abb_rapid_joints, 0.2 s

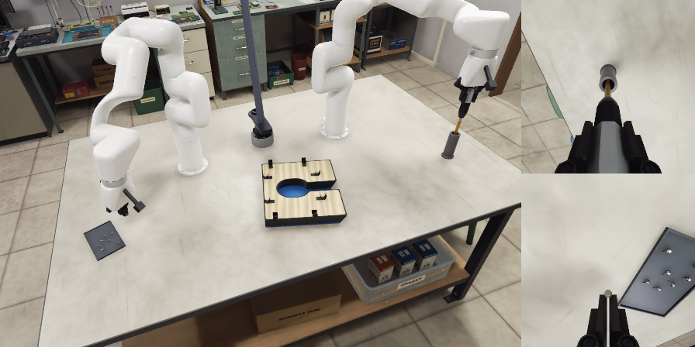R joints -45 -3 2 146 -18 40 -68, 312 -603 89, -16 -13 -98, 64 -77 0, 2. L joints -1 0 -44 109 0 71 -61, 395 669 275, 0 0 -100, -27 -96 0, 29. Camera 1276 -384 923, -74 21 -64, 32 95 -6
T_ROB_R: MoveAbsJ [-44.8,-3.4,2.2,146.5,-17.9,39.8,-68.2], vmax, fine, tool0;
T_ROB_R: g_MoveTo 1.8;
T_ROB_L: MoveAbsJ [-0.7,-0.2,-44.5,109.3,-0.2,70.9,-60.7], vmax, fine, tool0;
T_ROB_L: g_MoveTo 28.7;

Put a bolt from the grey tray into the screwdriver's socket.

T_ROB_R: MoveAbsJ [-40.5,-10.5,3.8,152.9,-10.6,38.9,-75.1], vmax, fine, tool0;
T_ROB_R: g_MoveTo 0.0;
T_ROB_L: MoveAbsJ [-0.3,-1.7,-43.5,105.1,-1.3,76.6,-58.7], vmax, fine, tool0;
T_ROB_L: g_MoveTo 0.0;
